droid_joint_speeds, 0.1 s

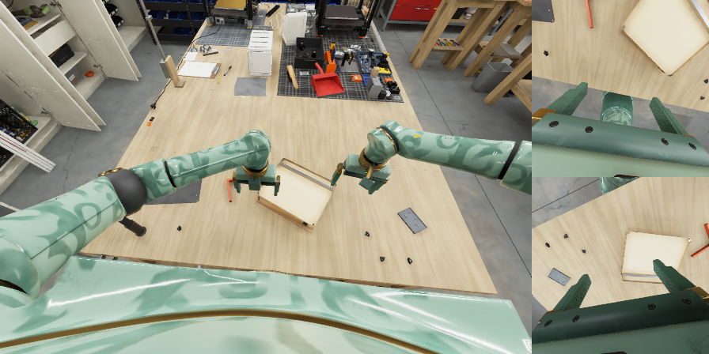R joints 70 42 -101 87 -123 76 -145, 442 -239 1138, -2 5 -100, 14 99 5, 110. L joints 46 17 -71 84 83 -108 95, 407 65 1121, 0 0 -100, 0 -100 0, 110. Torso joints 680. Base. Camera 81 6 1705, 54 5 -84, 9 -100 0

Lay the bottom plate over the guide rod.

[0.10, 0.02, -0.12, 0.02, -0.03, 0.05, -0.36, 0.00, 0.00, 0.00, 0.00, 0.00, 0.00, 0.00, 0.00, 0.00, 0.000, 0.000, 0.000, 0.00]
